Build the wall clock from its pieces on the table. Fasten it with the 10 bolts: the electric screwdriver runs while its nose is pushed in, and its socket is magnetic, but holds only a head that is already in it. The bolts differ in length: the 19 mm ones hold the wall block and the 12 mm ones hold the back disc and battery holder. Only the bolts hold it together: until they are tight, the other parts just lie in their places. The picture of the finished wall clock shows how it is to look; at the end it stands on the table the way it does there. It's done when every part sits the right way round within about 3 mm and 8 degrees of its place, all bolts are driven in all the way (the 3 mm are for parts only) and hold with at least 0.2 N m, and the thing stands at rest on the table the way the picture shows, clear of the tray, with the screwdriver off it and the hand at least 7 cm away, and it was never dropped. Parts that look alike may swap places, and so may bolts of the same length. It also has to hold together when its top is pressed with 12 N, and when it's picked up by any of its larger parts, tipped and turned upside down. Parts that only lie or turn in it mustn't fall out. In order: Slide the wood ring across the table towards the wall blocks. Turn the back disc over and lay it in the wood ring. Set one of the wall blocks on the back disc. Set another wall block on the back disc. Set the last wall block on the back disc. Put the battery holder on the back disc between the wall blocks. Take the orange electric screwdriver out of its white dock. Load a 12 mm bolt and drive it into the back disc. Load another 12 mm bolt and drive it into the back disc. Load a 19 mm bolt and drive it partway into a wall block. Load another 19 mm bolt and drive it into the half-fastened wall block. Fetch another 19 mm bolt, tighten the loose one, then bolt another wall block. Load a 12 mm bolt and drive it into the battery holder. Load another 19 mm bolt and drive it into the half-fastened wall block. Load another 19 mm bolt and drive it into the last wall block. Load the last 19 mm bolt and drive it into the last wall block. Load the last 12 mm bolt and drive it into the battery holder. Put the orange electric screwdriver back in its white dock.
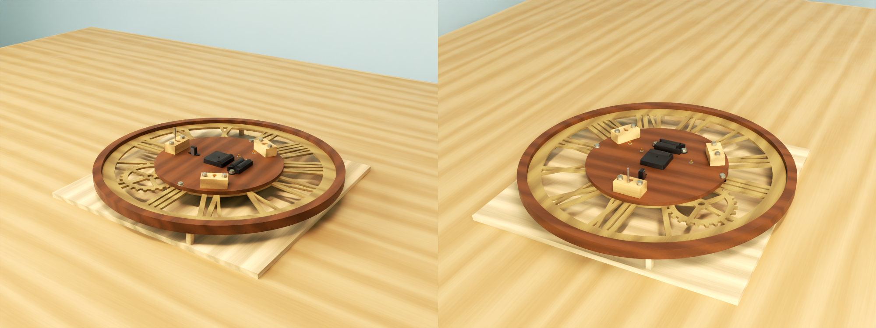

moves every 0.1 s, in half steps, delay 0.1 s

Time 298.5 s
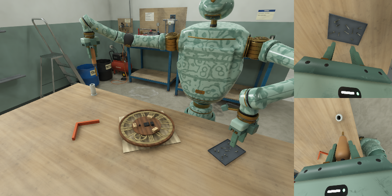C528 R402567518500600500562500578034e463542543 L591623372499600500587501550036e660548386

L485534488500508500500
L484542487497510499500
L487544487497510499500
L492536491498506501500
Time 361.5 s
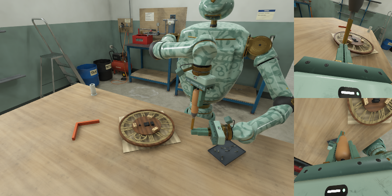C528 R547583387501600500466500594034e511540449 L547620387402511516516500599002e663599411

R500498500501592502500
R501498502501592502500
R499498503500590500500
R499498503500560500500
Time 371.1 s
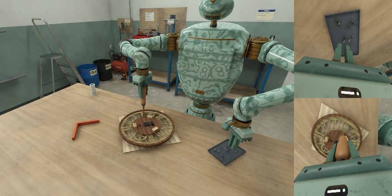C528 R490602439500600500559500581034e462546506 L594635379500600499485501599012e661553386

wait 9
R501496502
R501492502
R501490502
R500486500
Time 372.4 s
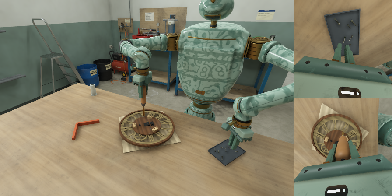C528 R490601439500600500559500581034e462545506 L594636379500600499485501599012e661553386

R500482500
R500482500
R500486500
hold
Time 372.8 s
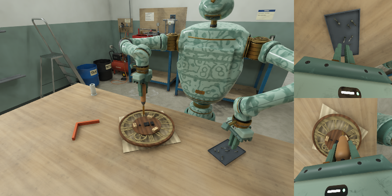C528 R490598439500600500559500581034e462544506 L594636379500600499485501599012e661553386

hold
hold
hold
hold
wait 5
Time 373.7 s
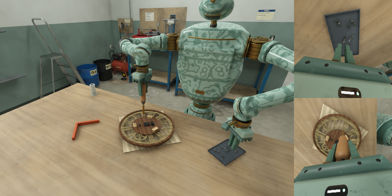C528 R490598439500600500559500581034e462544506 L594636379500600499485501599012e661553386

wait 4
R501498502
R501500502
R501504502
R504506502
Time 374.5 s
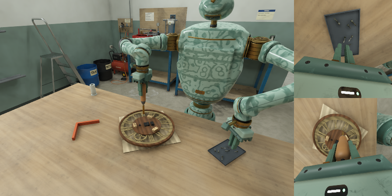C528 R490598439500600500559500581034e462544506 L594636379500600499485501599012e661553386

R504506502
R501506502
R498506501
R498504501
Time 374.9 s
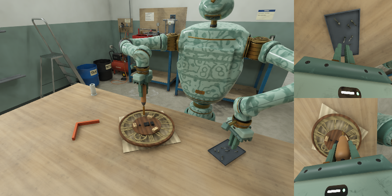C528 R490600440500600500559500581034e462545506 L594636379500600499485501599012e661553386

R500508500
R500508500
hold
hold
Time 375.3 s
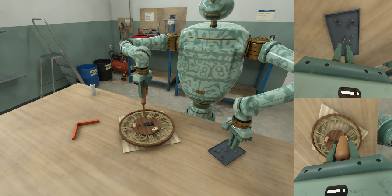C528 R490601439501600501559499581034e462545506 L594636379500600499485501599012e661553386

hold
hold
hold
R501498502
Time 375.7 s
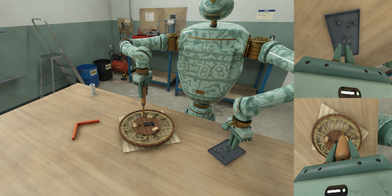C528 R490602439500600500559500581034e462546506 L594636379500600499485501599012e661553386

hold
hold
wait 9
R501496502
R501492502
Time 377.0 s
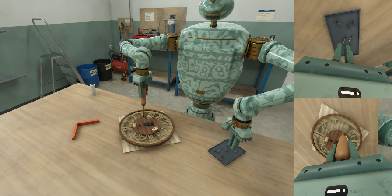C528 R490602439500600500559500581034e462546506 L594636379500600499485501599012e661553386

R500488500
R498486501
R498484501
R501486502
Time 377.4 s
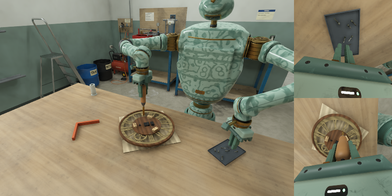C528 R490600439500600500559500581034e462544506 L594636379500600499485501599012e661553386

R501488502
hold
hold
hold
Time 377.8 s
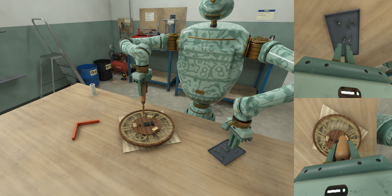C528 R490598440500600500559500581034e462544507 L594636379500600499485501599012e661553386

hold
hold
hold
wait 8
R501500502
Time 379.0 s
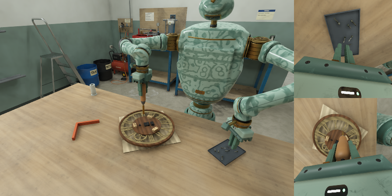C528 R490598440500600500559500581034e462544507 L594636379500600499485501599012e661553386

R503502501
R503504501
R501504502
R501504502
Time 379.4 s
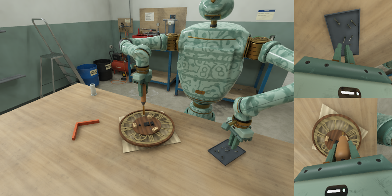C528 R490599439500600500559500581034e462544506 L594636379500600499485501599012e661553386

R501504502
R503506501
R503506501
R500508500
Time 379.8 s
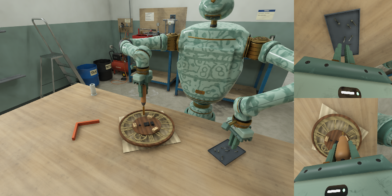C528 R490600440500600500559500581034e462545506 L594635379500600499485501599012e661553386

R500508500
R499506503499500498500
hold
hold
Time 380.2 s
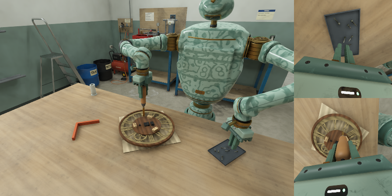C528 R490602440500600500559500581034e462546507 L594636379500600499485501599012e661553386

hold
hold
hold
hold
hold
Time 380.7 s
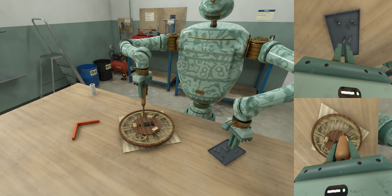C528 R490602440500600500559500581034e462546507 L594636379500600499485501599012e661553386

hold
hold
hold
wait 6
R501494502
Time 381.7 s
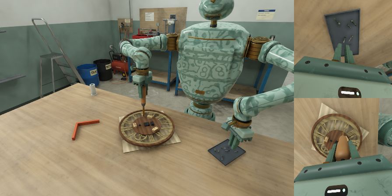C528 R490602440500600500559500581034e462546507 L594636379500600499485501599012e661553386

R500490500
R500486500
R501486502
R501486502
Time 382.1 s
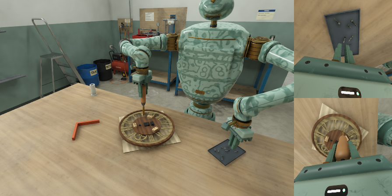C528 R490600440501600500559500581034e462545507 L594636379500600499485501599012e661553386

R500486500
R501490502498500501500
hold
hold
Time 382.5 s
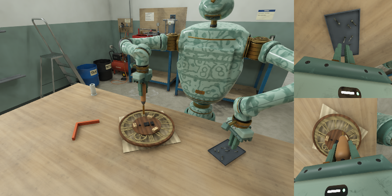C528 R490598440500600499558500581034e462544507 L594636379500600499485501599012e661553386

hold
hold
hold
hold
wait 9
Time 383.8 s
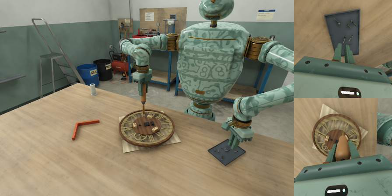C528 R490598440500600499558500581034e462544507 L594636379500600499485501599012e661553386

hold
hold
hold
hold
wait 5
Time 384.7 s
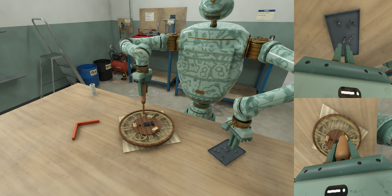C528 R490598440500600499559500581034e462544507 L594636379500600499485501599012e661553386

hold
hold
hold
hold
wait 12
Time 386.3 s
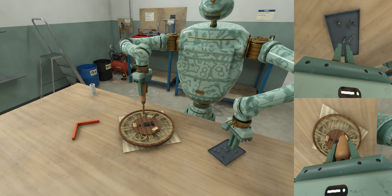C528 R490598440500600499558500581034e462544507 L594636379500600499485501599012e661553386

hold
hold
hold
hold
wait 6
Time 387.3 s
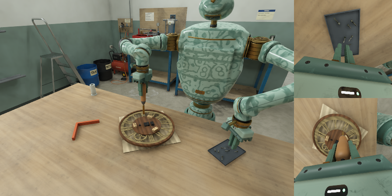C528 R490598440500600499558500581034e462544507 L594636379500600499485501599012e661553386

hold
hold
hold
hold
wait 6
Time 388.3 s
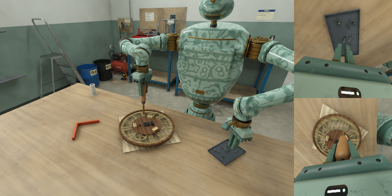C528 R490598440500600499558500581034e462544507 L594636379500600499485501599012e661553386

hold
hold
hold
hold
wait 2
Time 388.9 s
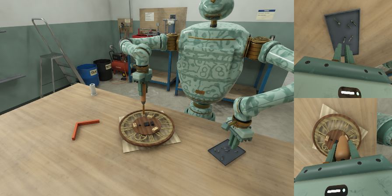C528 R490598440500600499558500581034e462544507 L594636379500600499485501599012e661553386

hold
hold
hold
hold
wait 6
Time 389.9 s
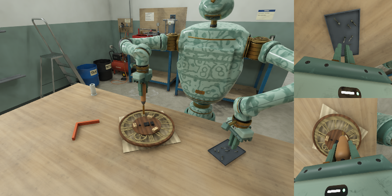C528 R490598440500600499558500581034e462544507 L594636379500600499485501599012e661553386

hold
hold
hold
hold
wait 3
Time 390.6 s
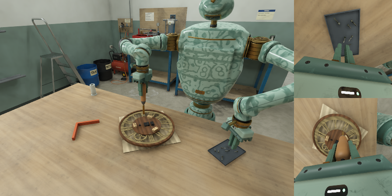C528 R490598440500600499558500581034e462544507 L594636379500600499485501599012e661553386

hold
hold
hold
hold
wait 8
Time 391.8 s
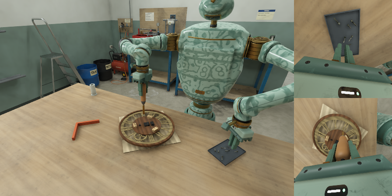C528 R490598440500600499559500581034e462544507 L594636379500600499485501599012e661553386

hold
hold
hold
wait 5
R503500501
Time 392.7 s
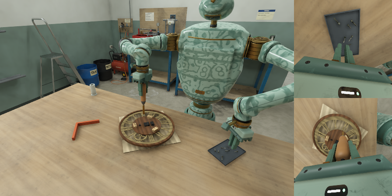C528 R490598440500600499558500581034e462544507 L594636379500600499485501599012e661553386

R503504501
R501504502
R500504500
R500504500
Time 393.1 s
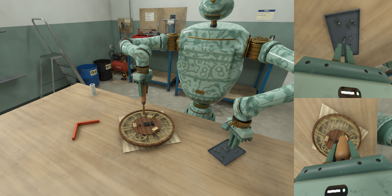C528 R490600440500600499558500581034e462545507 L594636379500600499485501599012e661553386

R501504502
R501502502
R501502502
R501502502
